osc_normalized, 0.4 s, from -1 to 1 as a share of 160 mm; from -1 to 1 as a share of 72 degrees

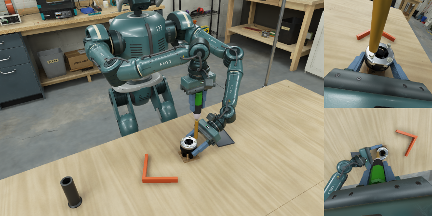R 541 -6 251, 0 0 -100, -2 -100 0, 30. L 523 -23 47, 0 -89 -45, -100 0 0, 69. Base. Camera 1119 -418 721, -75 35 -56, 46 89 -5

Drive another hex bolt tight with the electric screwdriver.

[0.000, -0.008, -0.062, 0.000, 0.000, 0.000, 0.82, 0.000, 0.000, 0.000, 0.000, 0.000, 0.000, 0.00, 0.000, 0.000, 0.000]
